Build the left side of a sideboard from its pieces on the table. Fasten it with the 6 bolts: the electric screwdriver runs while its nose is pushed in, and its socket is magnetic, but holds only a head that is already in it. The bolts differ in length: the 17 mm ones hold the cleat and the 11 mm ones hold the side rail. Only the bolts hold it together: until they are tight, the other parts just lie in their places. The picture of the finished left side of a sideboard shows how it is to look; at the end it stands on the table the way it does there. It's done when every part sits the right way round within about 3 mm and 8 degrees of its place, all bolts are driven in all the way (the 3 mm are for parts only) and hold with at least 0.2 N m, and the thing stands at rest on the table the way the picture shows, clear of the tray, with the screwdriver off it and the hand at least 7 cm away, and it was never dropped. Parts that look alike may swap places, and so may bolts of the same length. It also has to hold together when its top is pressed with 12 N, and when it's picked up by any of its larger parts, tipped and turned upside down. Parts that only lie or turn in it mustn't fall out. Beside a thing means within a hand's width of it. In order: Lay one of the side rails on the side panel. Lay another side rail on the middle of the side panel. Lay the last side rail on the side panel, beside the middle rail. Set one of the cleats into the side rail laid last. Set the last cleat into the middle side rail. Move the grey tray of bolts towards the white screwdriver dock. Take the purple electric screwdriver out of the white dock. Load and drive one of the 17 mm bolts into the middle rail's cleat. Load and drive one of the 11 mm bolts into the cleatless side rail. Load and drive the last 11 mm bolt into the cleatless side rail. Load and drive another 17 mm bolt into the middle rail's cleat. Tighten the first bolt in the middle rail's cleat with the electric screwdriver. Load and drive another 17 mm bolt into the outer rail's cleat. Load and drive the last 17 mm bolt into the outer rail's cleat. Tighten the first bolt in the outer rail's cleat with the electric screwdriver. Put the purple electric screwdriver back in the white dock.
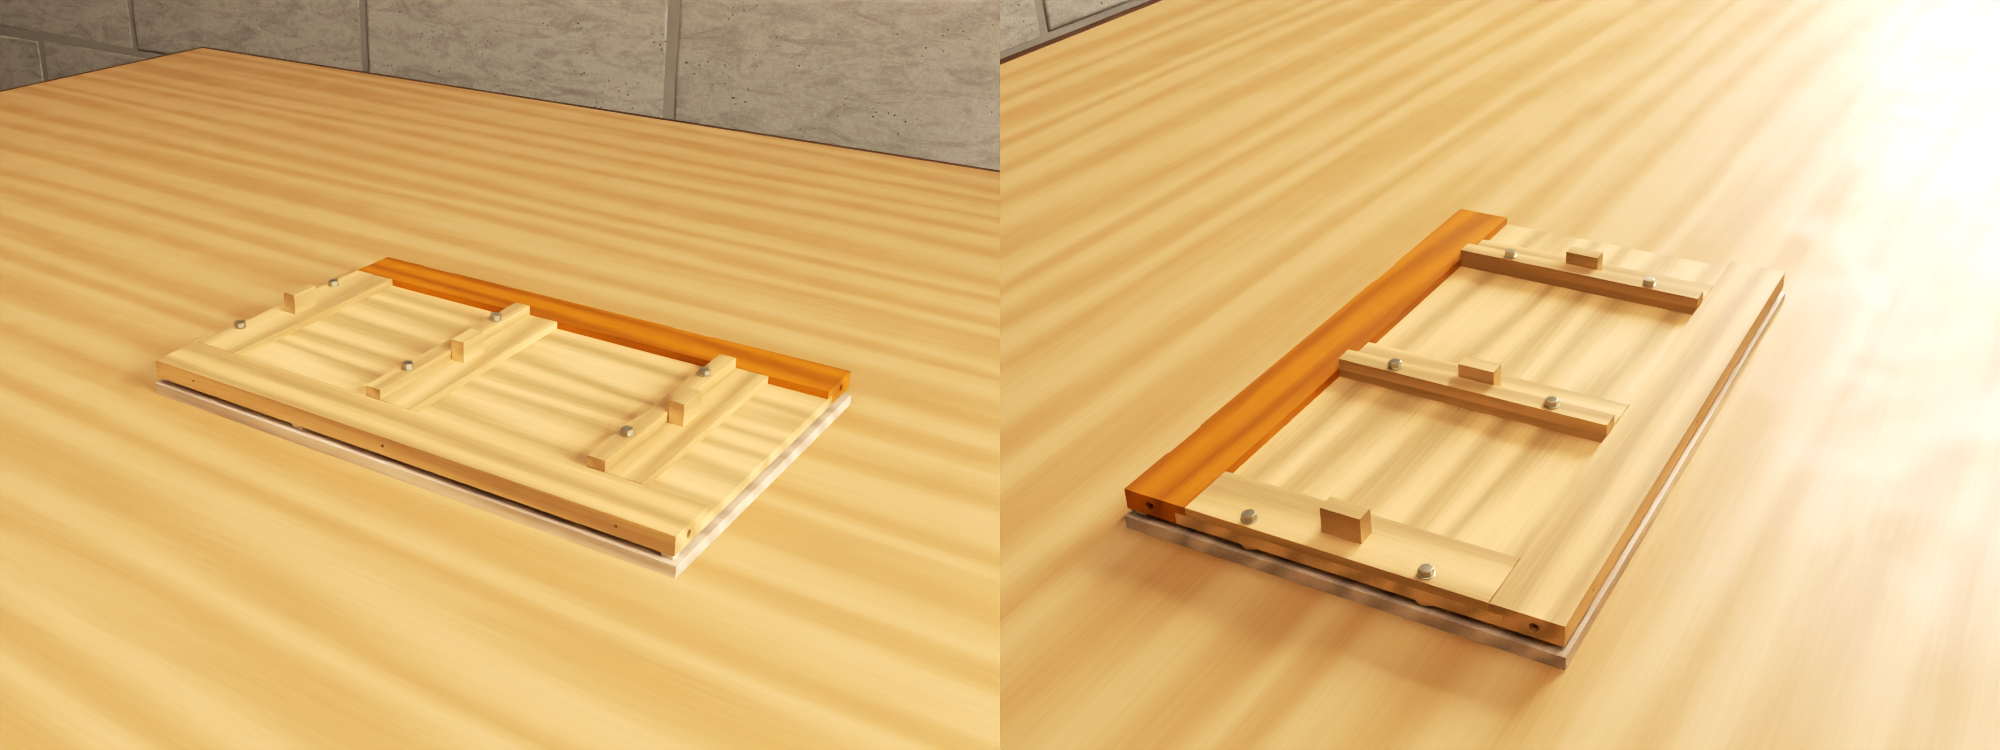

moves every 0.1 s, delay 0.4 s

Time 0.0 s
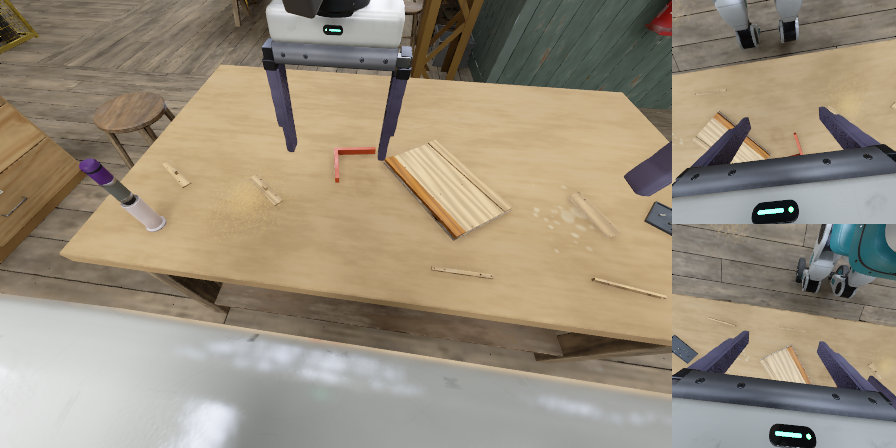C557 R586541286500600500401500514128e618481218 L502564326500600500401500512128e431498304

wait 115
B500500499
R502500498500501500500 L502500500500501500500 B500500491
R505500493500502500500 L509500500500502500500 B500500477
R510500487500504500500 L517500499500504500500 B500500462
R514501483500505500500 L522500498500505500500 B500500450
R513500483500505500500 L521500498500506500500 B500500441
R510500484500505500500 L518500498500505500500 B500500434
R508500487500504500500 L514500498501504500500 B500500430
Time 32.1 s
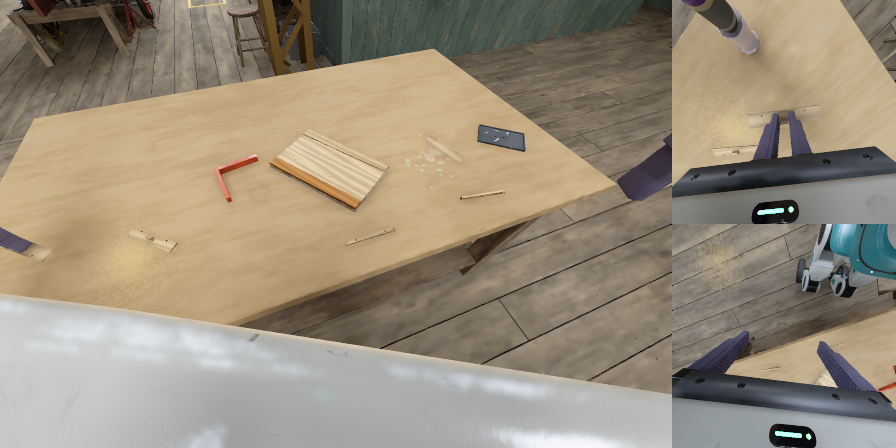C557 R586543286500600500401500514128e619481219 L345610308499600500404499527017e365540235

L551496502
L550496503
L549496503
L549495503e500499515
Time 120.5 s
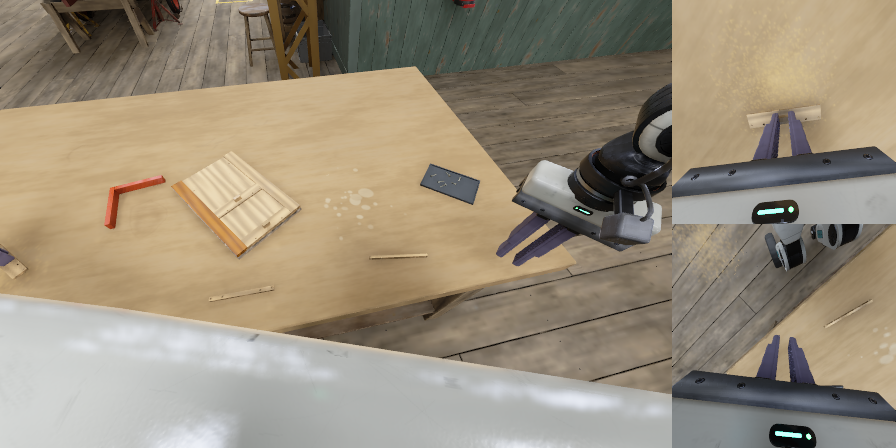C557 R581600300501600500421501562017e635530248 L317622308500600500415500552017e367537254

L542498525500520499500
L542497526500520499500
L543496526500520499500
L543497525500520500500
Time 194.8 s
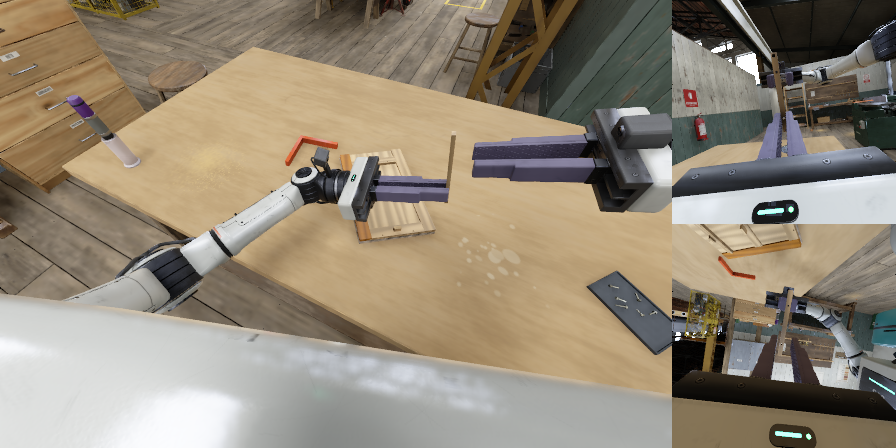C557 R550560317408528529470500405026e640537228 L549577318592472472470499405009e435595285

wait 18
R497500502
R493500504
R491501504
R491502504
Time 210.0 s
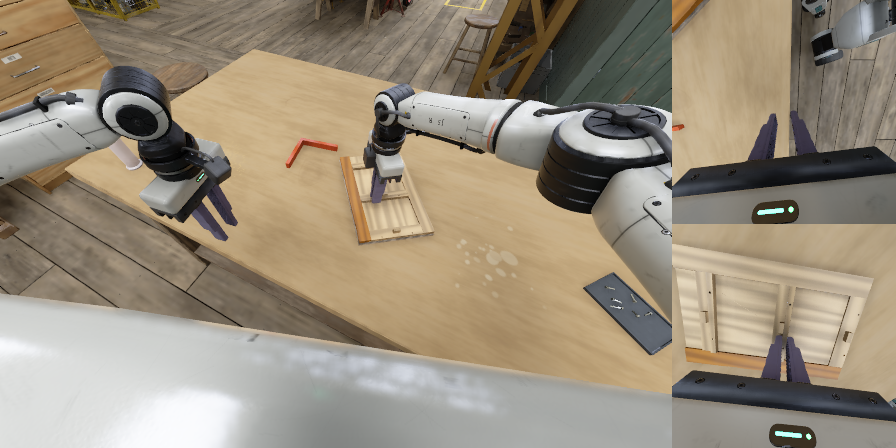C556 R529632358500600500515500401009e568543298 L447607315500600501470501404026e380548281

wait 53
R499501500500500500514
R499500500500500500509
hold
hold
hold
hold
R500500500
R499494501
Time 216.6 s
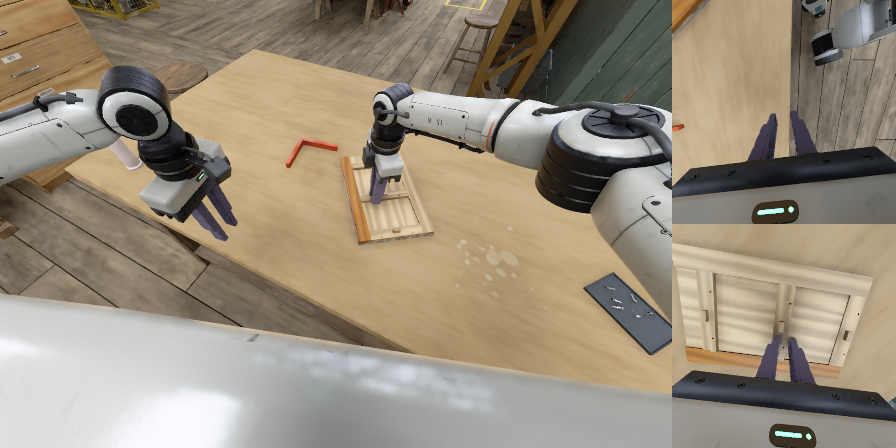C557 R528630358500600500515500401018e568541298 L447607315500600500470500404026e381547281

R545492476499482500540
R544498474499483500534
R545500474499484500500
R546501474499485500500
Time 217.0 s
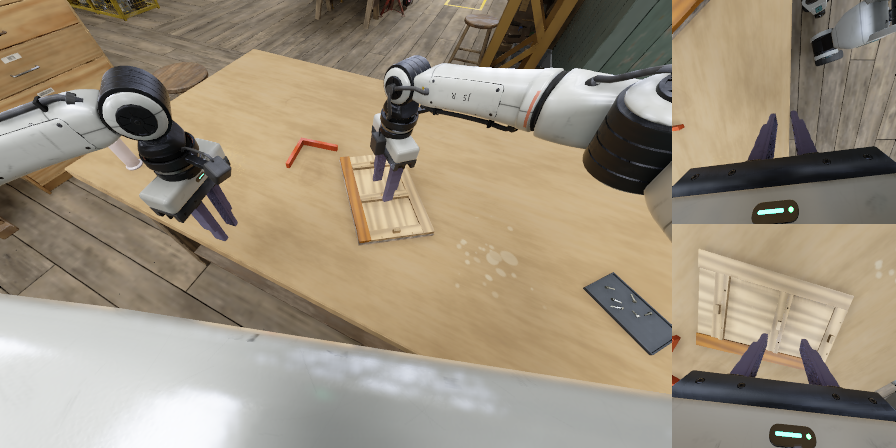C557 R536618354501600500533500406078e584532295 L447607315500600500470500404026e381548281

R545501475499485500500
R544501474499484500500
R544500473499484500500
R544500472499484500500e532496467
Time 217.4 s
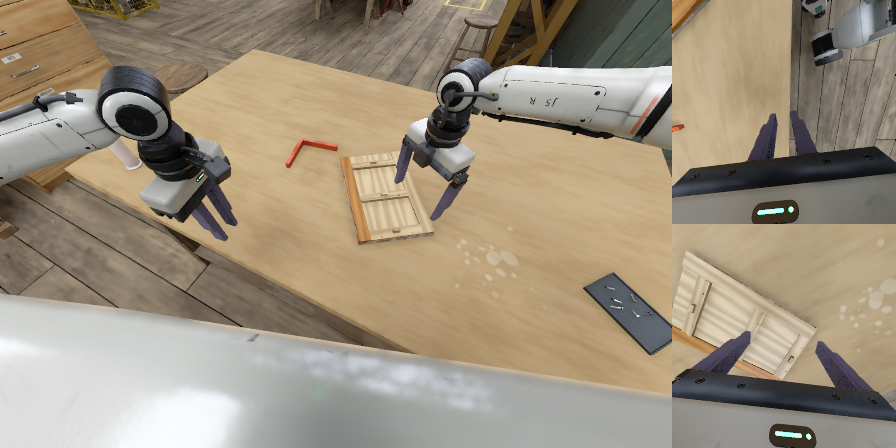C557 R556617343500600500556500417122e605529285 L447607315500600500470500404026e381547281

R544501473500484500500 Le500500500
R543502474500485500500e526500464
R544501474499485499500
R545499474499484499500
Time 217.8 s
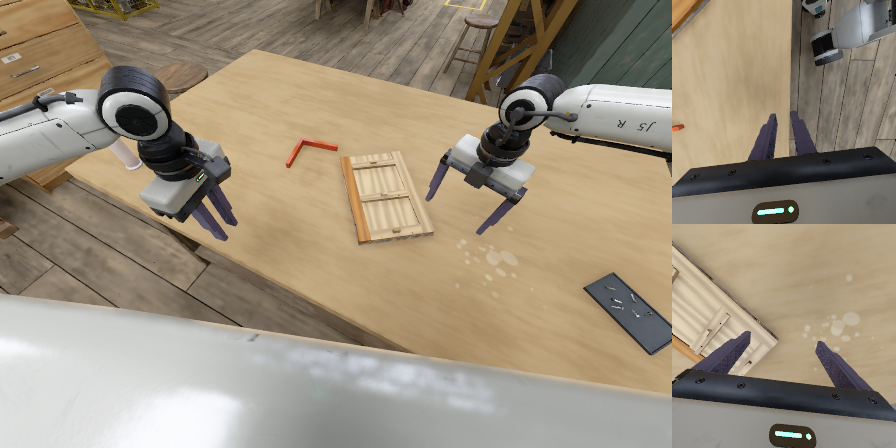C557 R576617331500600500575500434122e621529271 L447607315500600500470500404026e380547281

R545500473499484500500
R545500474500484500500
R544501475500484500500
R543501474499484500500
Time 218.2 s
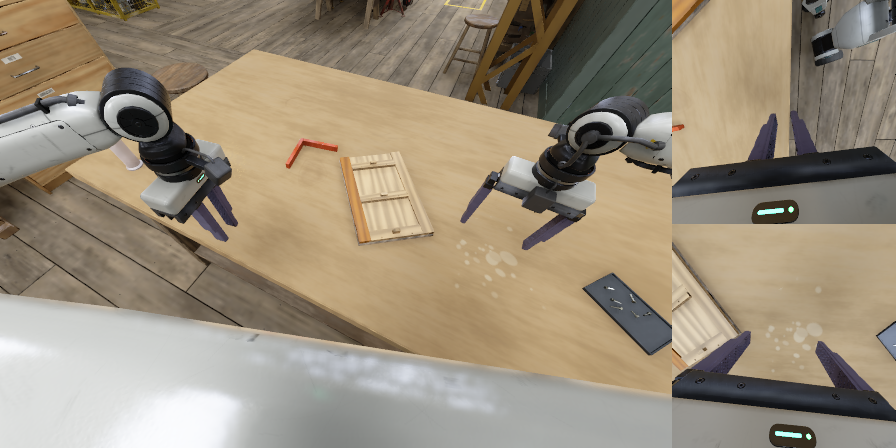C557 R596617319500600500589500454122e632530254 L447607315500600501470501404026e381548281

R542500473499485499500
R542500473500485499500
R543501474500484500500
R545504475500484500500
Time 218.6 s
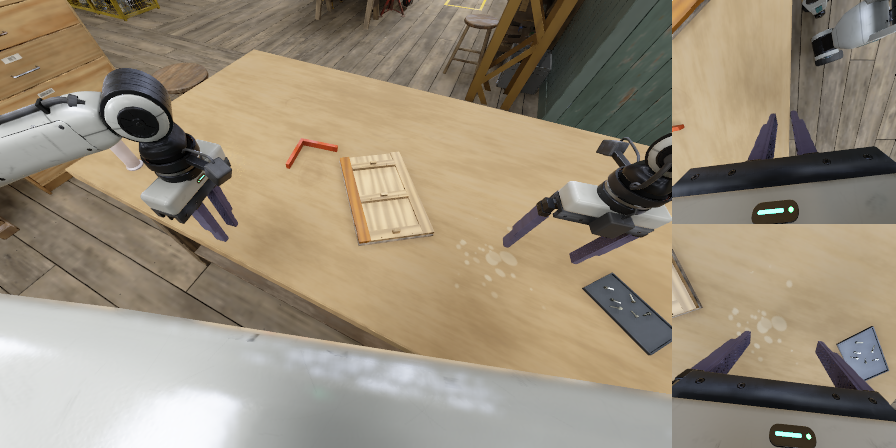C556 R617618308500600500597500477122e638532237 L447607315500600500470500404026e380548281

R545505475500484499500
R543504474499484499500
R541501475499485499500
R539499477500485500500
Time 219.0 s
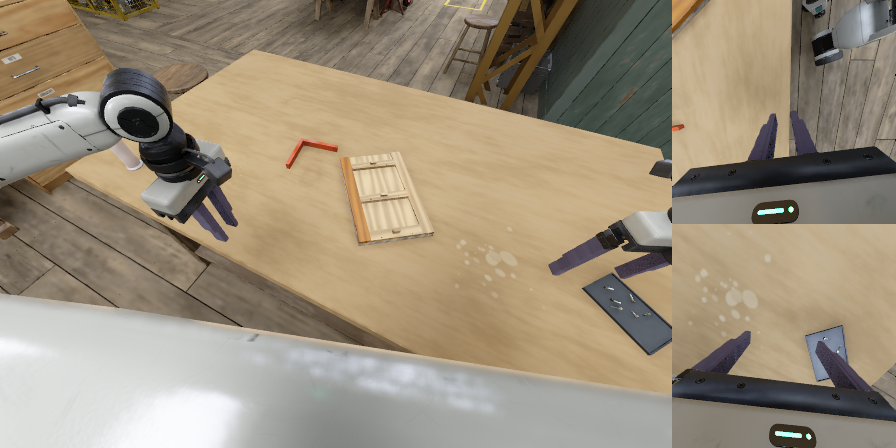C556 R636618296500600500600500501122e640535222 L447607315500600500470500404026e381548281

R532503481500487500500e499505489
R523508487500490499500
R514509494500494499500
R506509498
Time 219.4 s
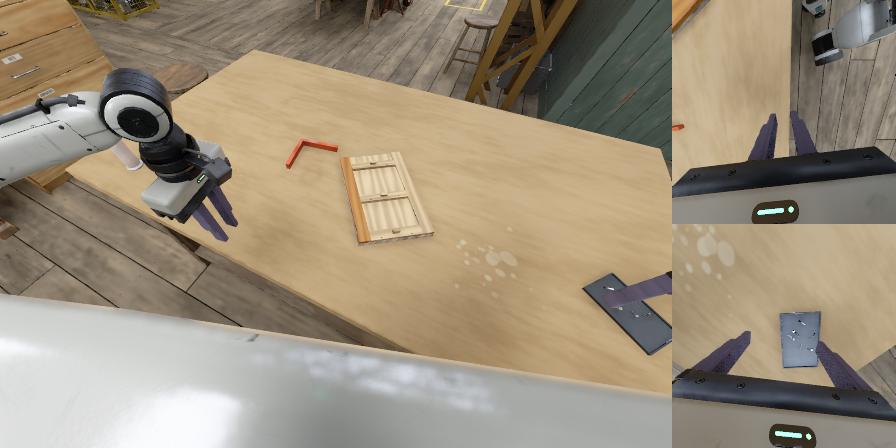C557 R655619285500600500597500525122e640536213 L447607315500600500470500404026e380548281

R501506500500499500500
hold
R500500500
hold
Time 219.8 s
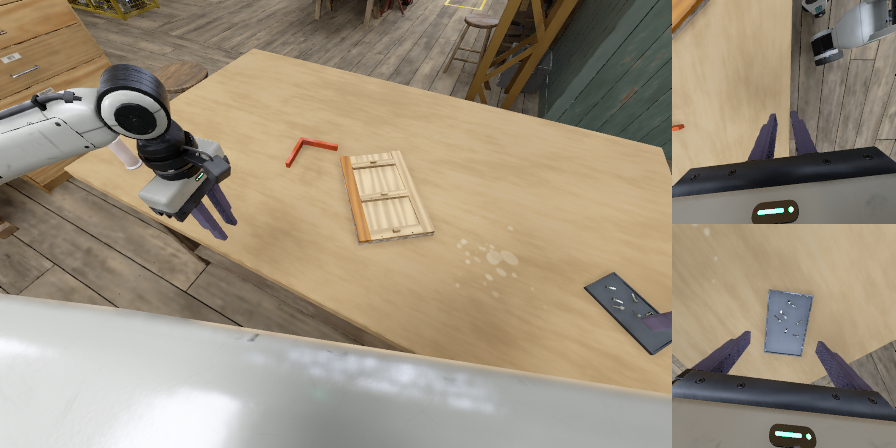C557 R664621280500600500593500537122e640536212 L447606315500600501470501404026e381547281

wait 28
R499504502
R497511506
R497517509
R497519509
R497518507500499499500
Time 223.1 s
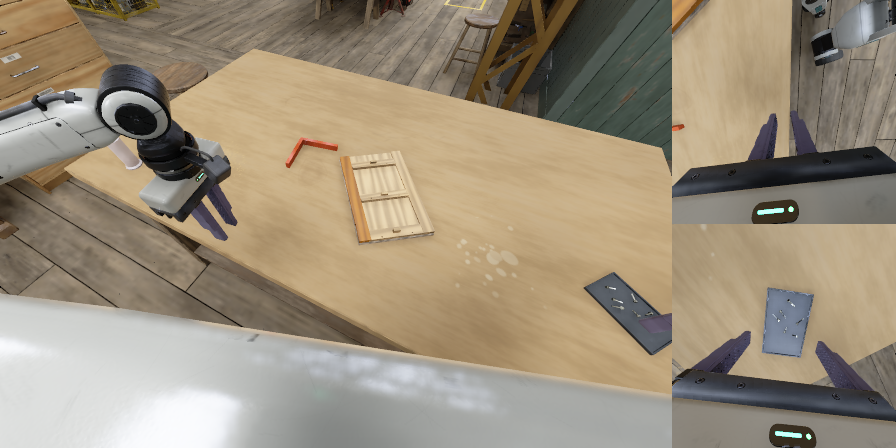C557 R664622281500600500593500538122e640536213 L447606315500600500470500404026e381548281

R498516505
R499513504
R500509501
R501506500
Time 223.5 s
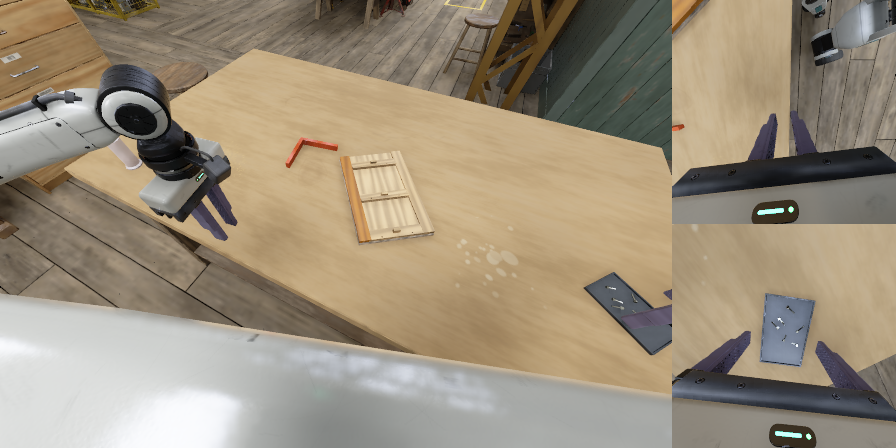C557 R663630284500600500592500538122e640536219 L447606315500600500470500404026e381547281

R501505500
R500504499
hold
hold
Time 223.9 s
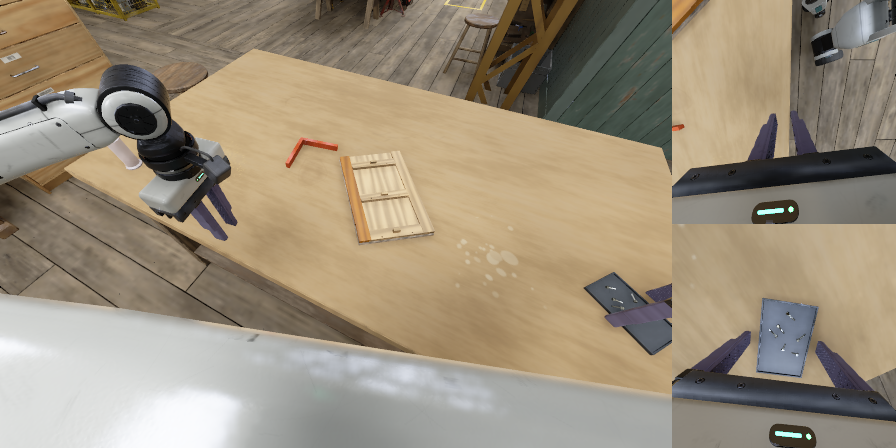C557 R663635285501600500592500539122e640537221 L447606315500600500470500404026e381547281

hold
hold
hold
hold
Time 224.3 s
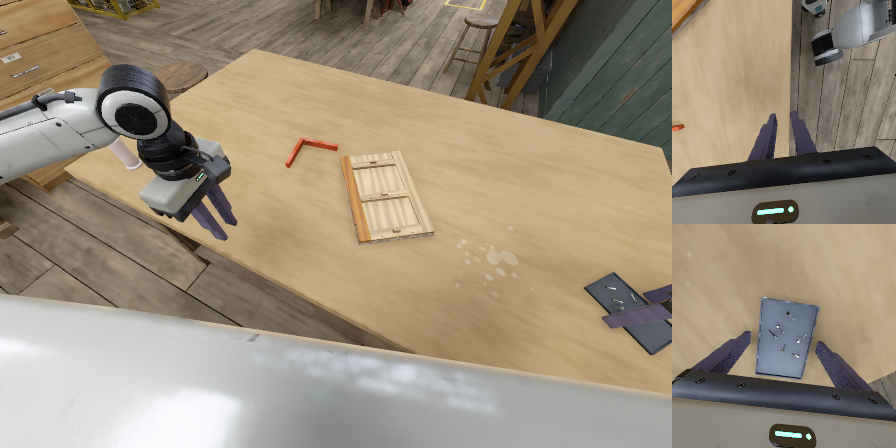C557 R663636285501600500592499539122e640537221 L447606315500600500470500404026e381548281

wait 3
R500500500500500500460
R500500500500500500460
R500500500500500500460
hold
hold
R500500500500500500460
R500500500500500500490
R500500500500500500490
R500500500500500500490
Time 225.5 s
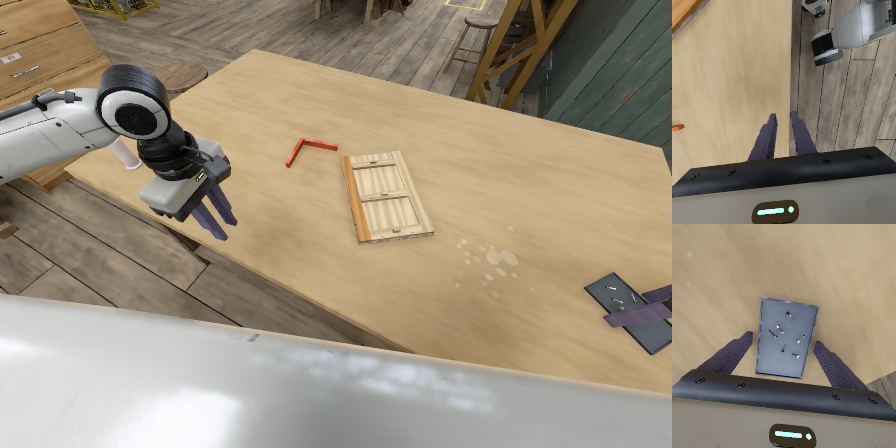C557 R663636285501600500592499539096e640537221 L447606315500600500470500404026e381547281

hold
R500498500
R500491500
R499480500
R496463502
R490456504
R479459506
R467466507
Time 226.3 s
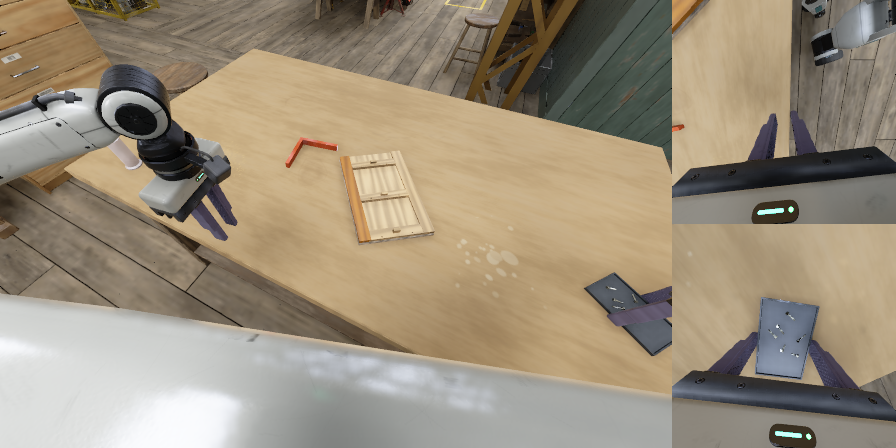C557 R663635285501600500592500539096e640536219 L447606315500600500470500404026e380547281

R458476507
R454485507
R452489508
R451489509
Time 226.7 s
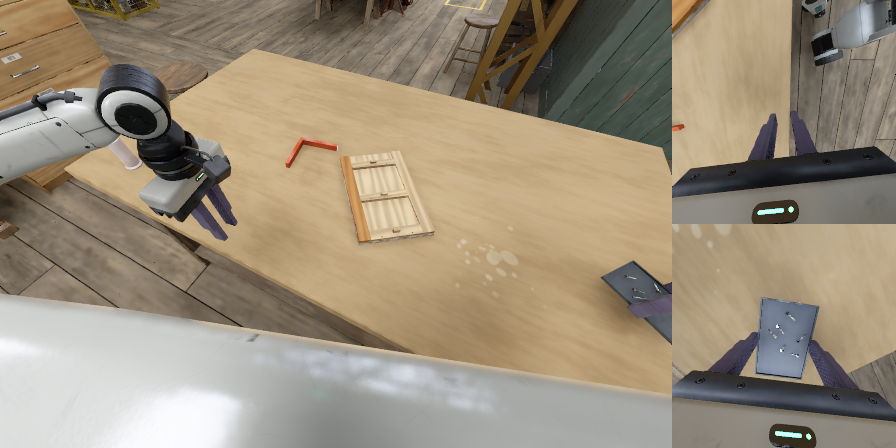C557 R656618286501600500592499539096e640535214 L447606315500600500470500404026e380547281

R451490509
R451492509
R453493508
R455493508e499494523
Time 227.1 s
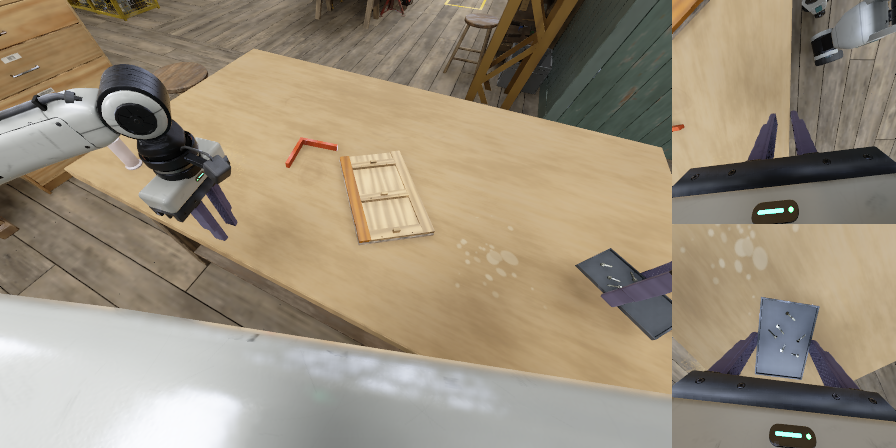C557 R636613290501600500592499538096e640535216 L447606315500600500470500404026e380548281

R454492508
R452491508e497493530
R452490507 Le500504500
R455491507e493493533
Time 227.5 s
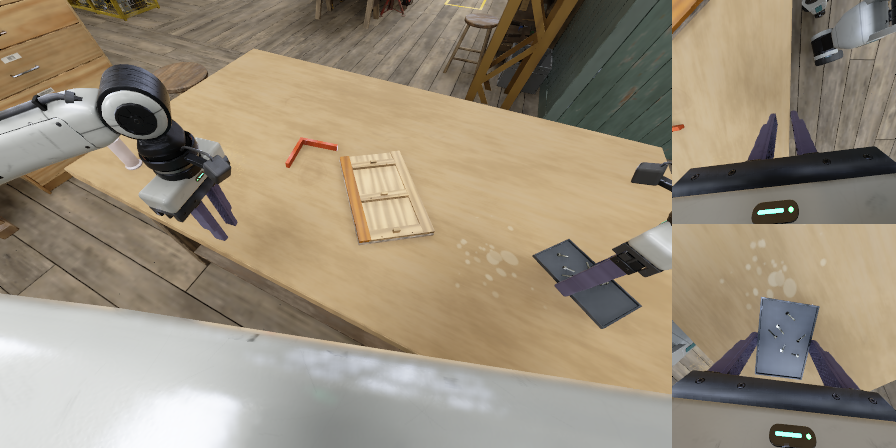C557 R614610293501600500592499538096e640534225 L447607315500600500470500404026e380547281

R462493505 Le500503501
R471494505e493492523
R480497502
R487495503500500501500 L500499500
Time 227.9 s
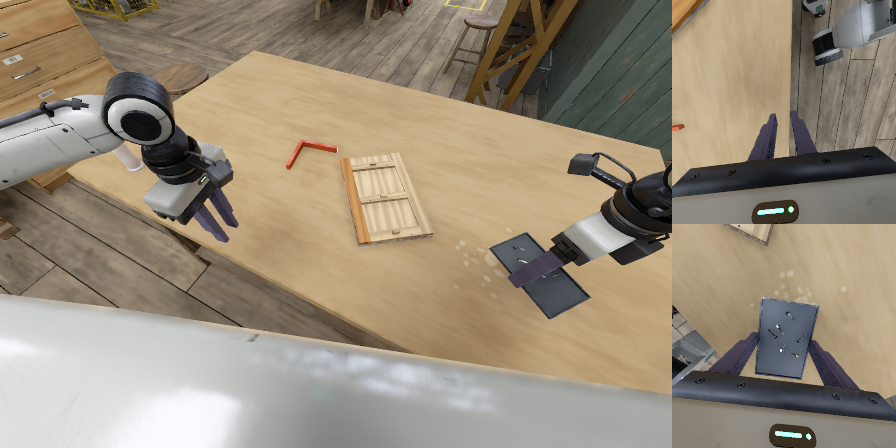C557 R593608296501600500592499538096e638533240 L447608315500600500470500404026e380548280

hold
R499497501
hold
hold
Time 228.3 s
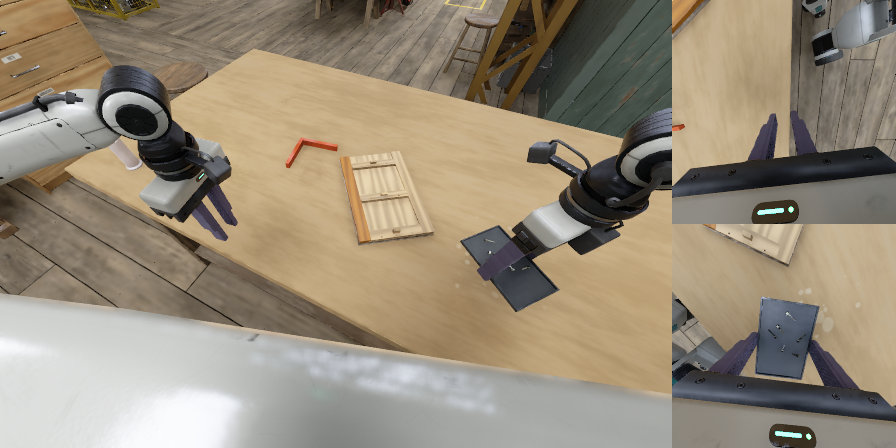C557 R582607298501600500592499539096e635531248 L447607315500600501470500404026e380548281

hold
B500500501
R498497501500499500500 L498500499500499500500 B500500507
R495497504500498500500 L494500497500498500500 B500500515
R492497508500497500500 L490500495500497500500 B500500523
R490497509500497500500 L489500493500497500500 B500500531
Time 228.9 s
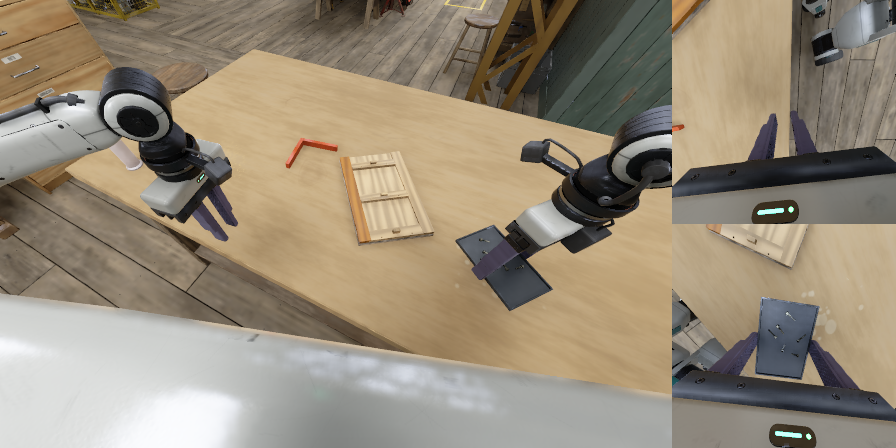C557 R581607298500600500592500538096e635531248 L447607315500600500470500404026e380548281

R489497508500497500500 L488500493500497500500 B500500539
R489497508501497500500 L488500493500497499500 B500500546
R490496508501497500500 L489500493500497499500 B500500552
R491496508500497500500 L490500493500497500500 B500500558
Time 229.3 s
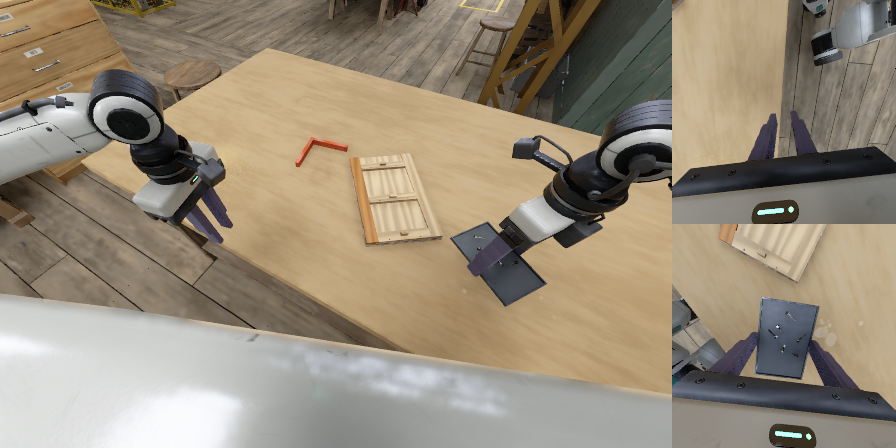C557 R578607301500600500591500542096e633530252 L443607313500600500474500403026e378547277

R491497507500497500500 L491500494500497500500 B500500563
R492497506500497500500 L491500494500497500500 B500500568
R492497505501498500500 L492500494 B500500572
R493497505501498500500 L493500495500498500500 B500500575
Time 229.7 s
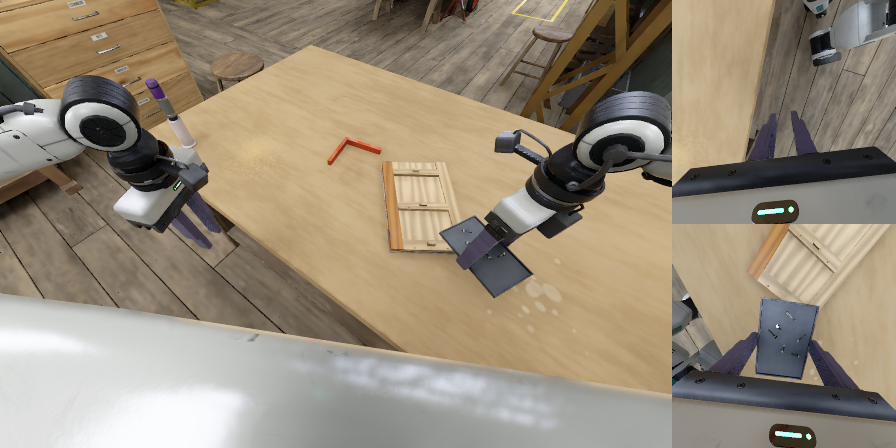C557 R574607305500600500589500546096e630530258 L438607310500600501479501402026e374544271

R495497504500498499500e495496507 L494500496500498500500 B500500578
R495496503 L495500496 B500500580
R496496502501499500500 L496499497500499500500 B500500580
R498496501 B500500580
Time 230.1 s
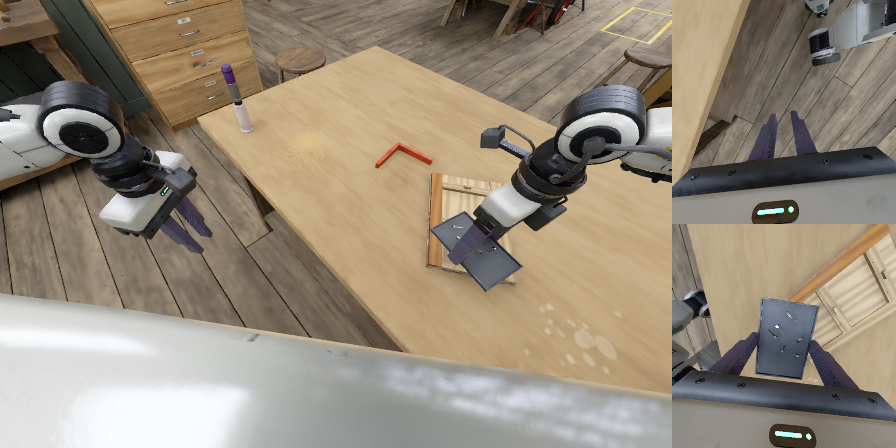C557 R570607307500600500587500550096e628530261 L435607307500600501483501402026e372543267

B500500579
B500500577
R501497499 L501500501 B500500575
R503497498500501500500 L502500501 B500500572
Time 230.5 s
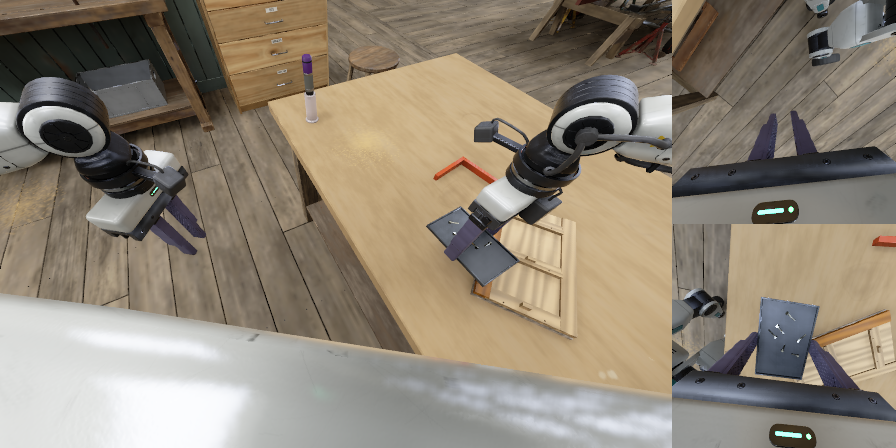C557 R569606309500600500586500551096e627528263 L434606306500600501484501401026e371541265

R504497496 L504500502500501500500 B500500567
R505497495500502500500 L505500504500502500500 B500500562
R506497495500502500500 L506500505500502501500 B500500557
R507497495500502500500 L507500504500502501500 B500500551
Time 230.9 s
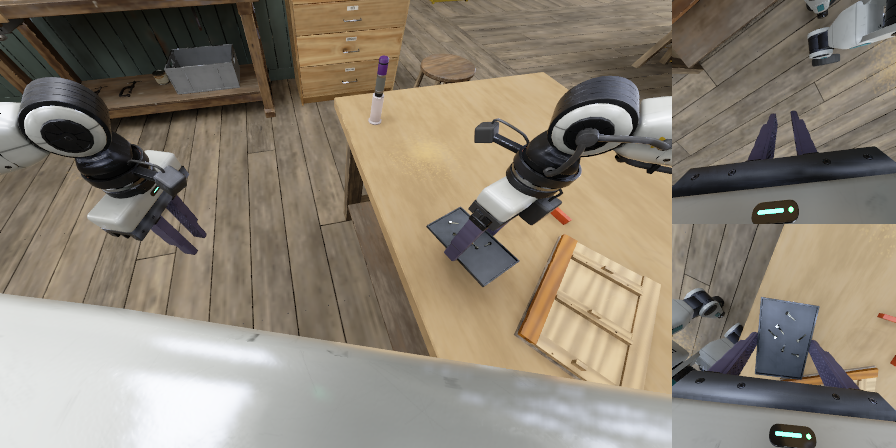C557 R569606308500600500586500551096e627528263 L434606307500600501484501401026e371542265

R508497494500503500500 L508500505500503500500 B500500545
R509497493500503500500 L509500506500503500500 B500500537
R509497492500503500500 L510500506500503500500 B500500529
R510498491500503500500 L511500506500503500500e508501512 B500500522
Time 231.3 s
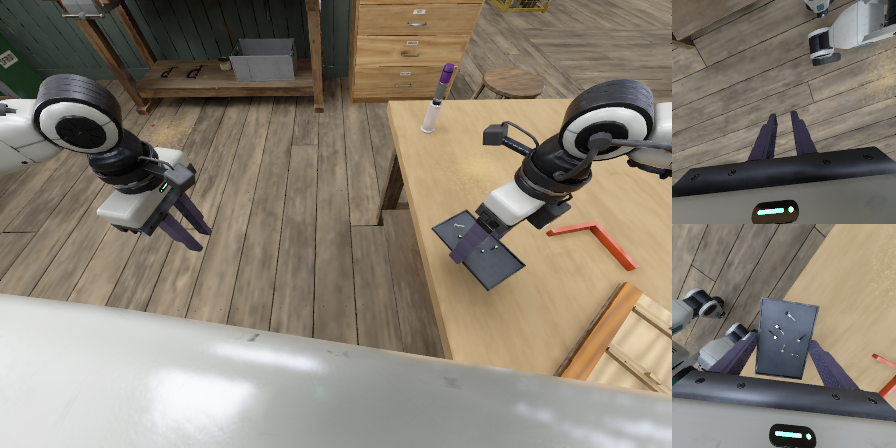C557 R572606306500600500588500548096e629528259 L437606309500600501481501402026e373543269

R510497491500503500500 L511500506500503500500 B500500514
R510497490500503500500 L512500506500504500500 B500500506
R510498490500504500500 L512500506500504500500 B504500501
R508497492500503500500 L509499506 B513500499
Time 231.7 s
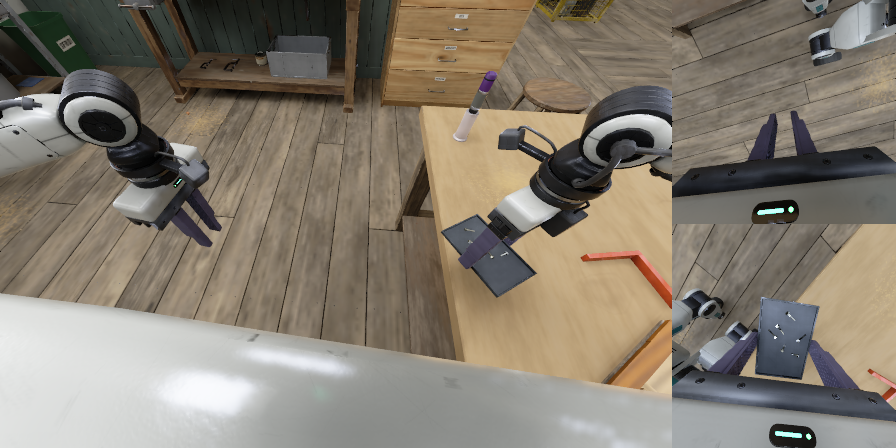C557 R576606303500600500590500544096e632529254 L441607312500600500476500403026e376546275

R504497497 L505500504500501500500 B524500500
R502498500 L503501503 B533500500
L501501502500501500500 B542500500
B549500500
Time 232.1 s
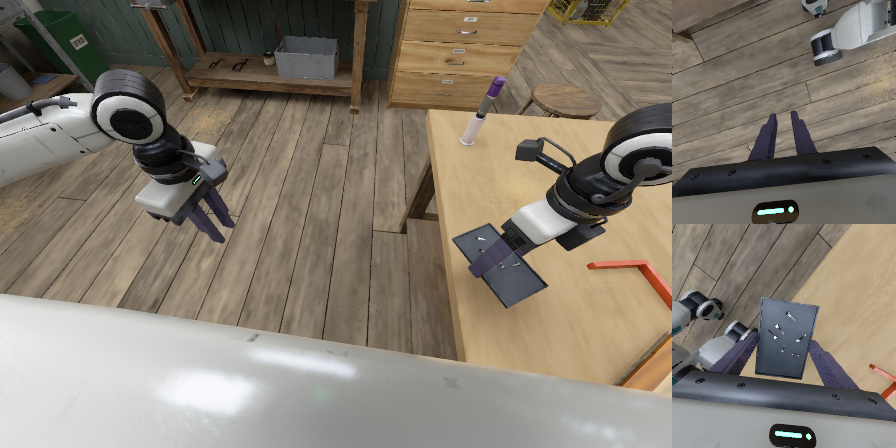C556 R580607299500600501592500539096e635530249 L446607315500600501472501404026e380548281

B555500500
B560500500
B564500499
B565500499
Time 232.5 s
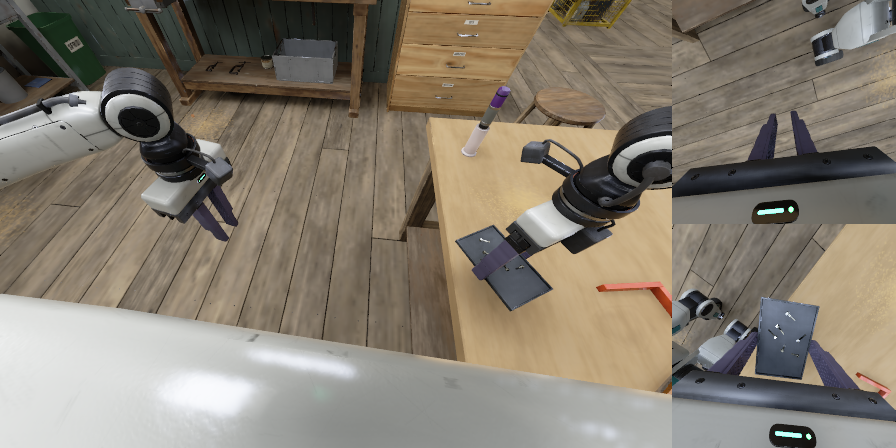C556 R581607298500600500592500539096e635530248 L447607315500600501471501404026e381548281

R500497500500501500500 B566500500
B565500500
B562500500
B558500499
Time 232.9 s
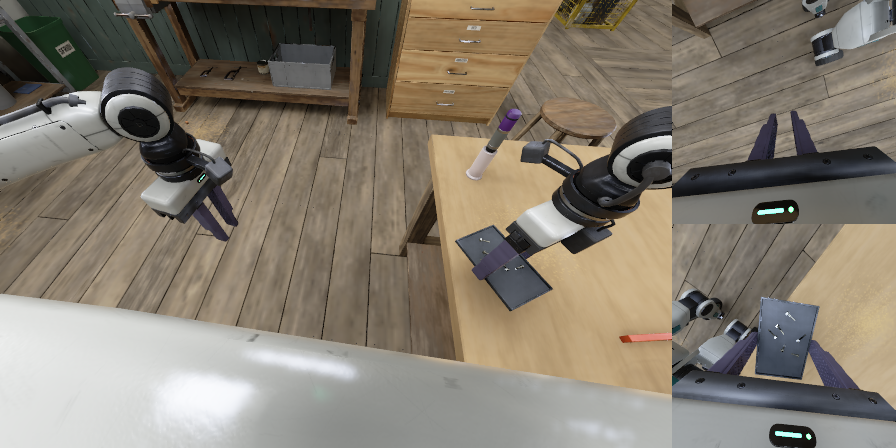C557 R581607298500600500592500539096e635530248 L447607315500600500471500404026e381548281

B553500499
B547500500
B539500500
B530500500
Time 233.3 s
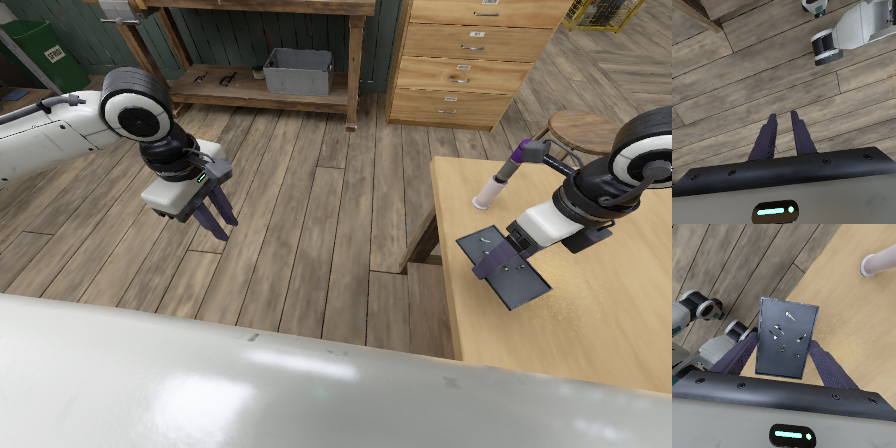C557 R581607298500600500592500538096e635530248 L447607315500600500471500404026e381548281

B520500500
B510500500
B502500496
R503496495500501500500 L504499501500501500500 B499500484
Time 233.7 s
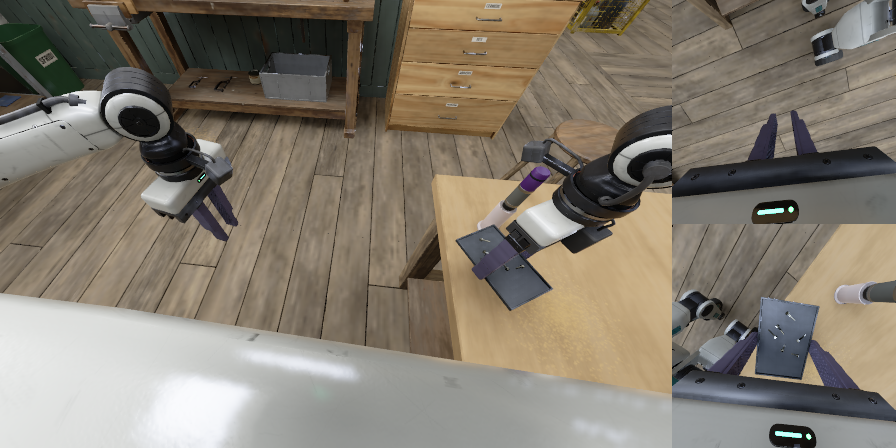C557 R581607298500600500592500538096e635530247 L447607315500600500471500404026e381548280

R510497489500503500500 L512499505500503500500 B500500467
R516498484500505500500 L520500509500505500500 B501500452
R517498482500506500500 L522500510500506500500 B501500442
R513497484500506500500 L519500508501506500500 B500500436
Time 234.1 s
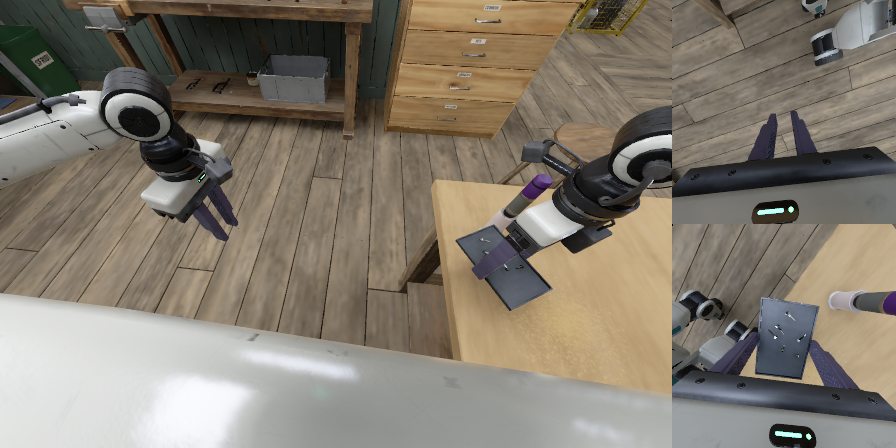C557 R582607298500600500593500538096e636530247 L448607315500600500470500405026e382549282

R509497489500504500500 L513500505501504500500 B500500436
R504497494 L506500502 B500500440
R498497501 L498500500 B500500449
R492497508500498499500 L490500497500498500500 B500500463
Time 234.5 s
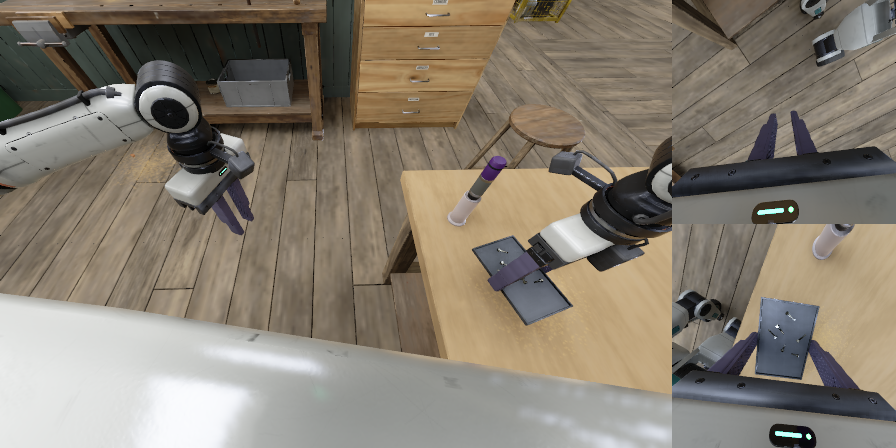C557 R588607291500600500595500530096e638532236 L456607319500600500462500407026e388551289

R487497514500495499500 L483500493500495500500 B500500480
R483496518500494500500 L478500490500494499500
R483496517500494500500 L478500489500494499500
R488497512500495500500 L484500492500495500500
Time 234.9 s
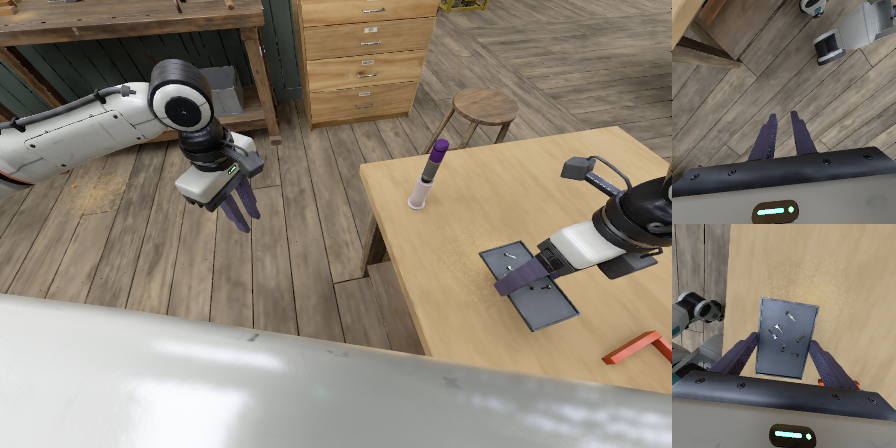C556 R588607291500600500595500530096e638532237 L456607319500600500462500408026e388551289

R494498506 L492500496
R498497502 L497500498
hold
hold
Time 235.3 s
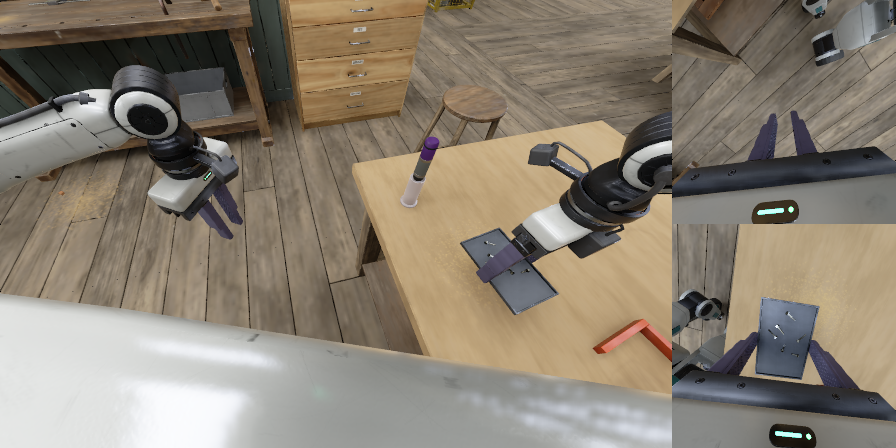C557 R582607298501600500592500538096e635531247 L448607315500600501470501405026e382549281

R499497501
hold
hold
hold
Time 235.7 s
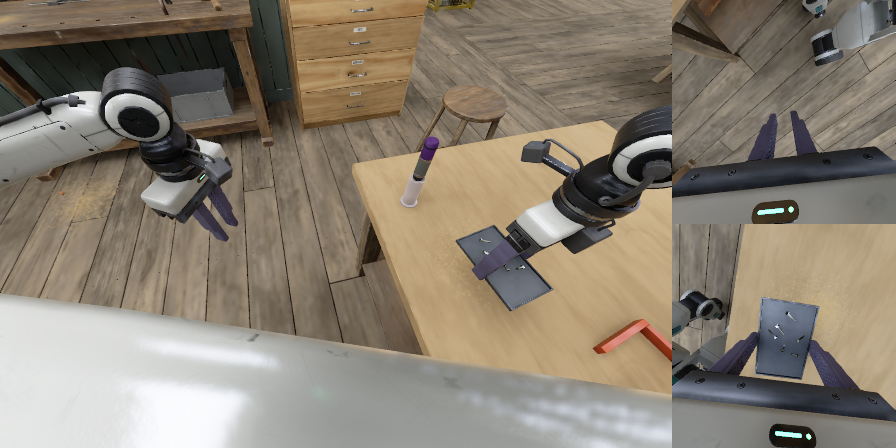C557 R581607298500600500592500538096e635531248 L447607315500600500471500404026e381549281

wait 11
R495503498
R489509497
R482516496
R478521496
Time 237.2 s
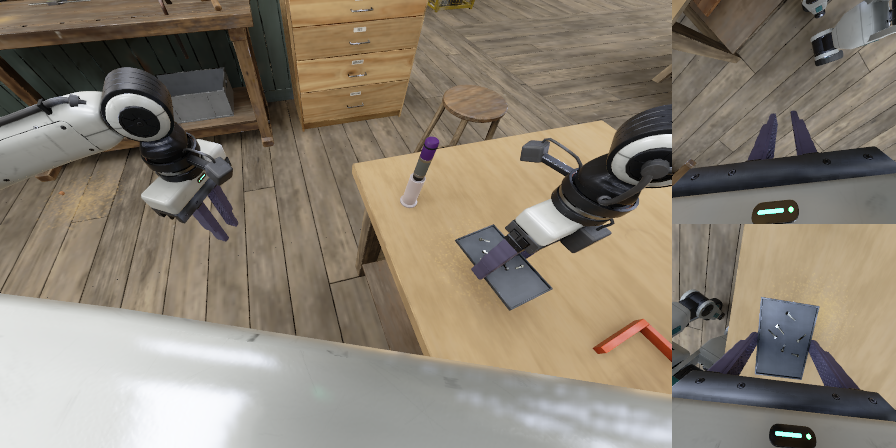C557 R581607298500600500592500538096e635531248 L447607315500600500471500404026e381549281

R479524496
R482524497
R487525497
R490526499
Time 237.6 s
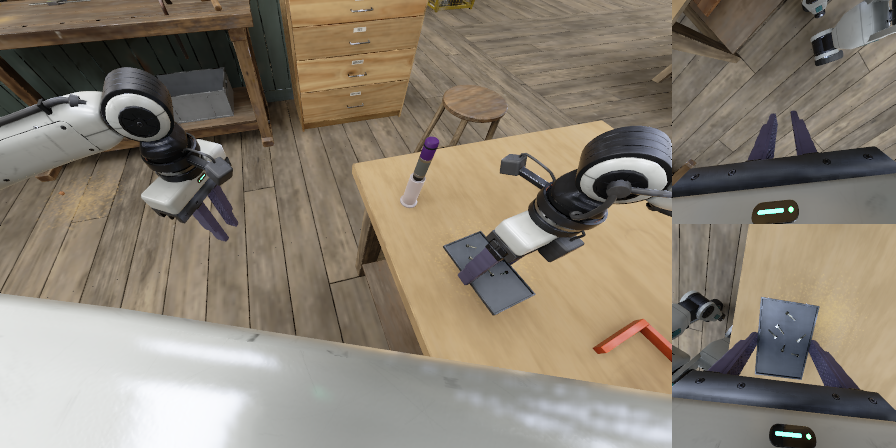C557 R574615297500600500592500538096e632534254 L447607315500600500471500404026e381549281

R493522500
R495517500e495506507
R498510500
R500505500
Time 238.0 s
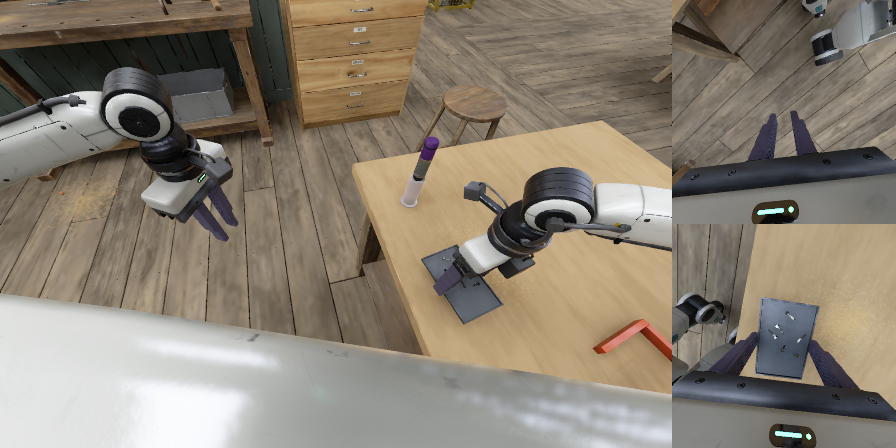C557 R568628296500600500592500538096e629539260 L447607315500600500471500404026e381549281

R501503501
R500503501
R500502500
R500501500
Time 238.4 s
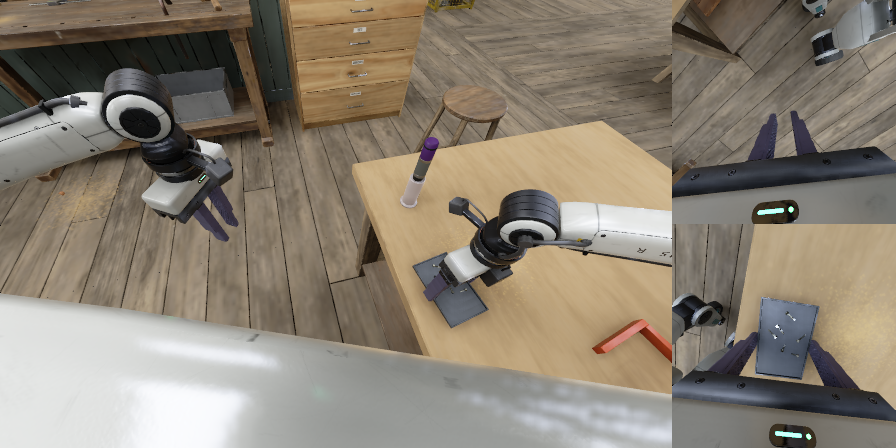C557 R566635296500600500592500538096e628542262 L447608315500600500471500404026e381549281

hold
R500498500
hold
hold
